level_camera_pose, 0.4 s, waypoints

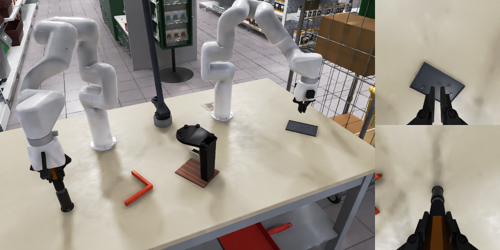R -483 683 736, 0 100 0, -95 0 -31, 30. L 572 753 1272, 0 100 0, 100 0 9, 10. Camera 856, -1 55 83, 100 3 0
R379671434500600500405500469030 L643688568500600500600500509010

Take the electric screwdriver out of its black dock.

R379668434500600500405500469020 L643688568500600500598500520010
